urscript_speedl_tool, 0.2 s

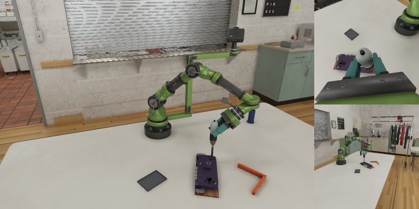R 257 548 917, -76 65 -4, -4 1 100, 38. Camera 725, -1 40 91, 100 2 0

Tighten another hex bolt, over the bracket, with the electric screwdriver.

speedl(in_tool([0.015, -0.001, -0.013, 0.00, 0.00, 0.00]), a=5)
rq_move(181)
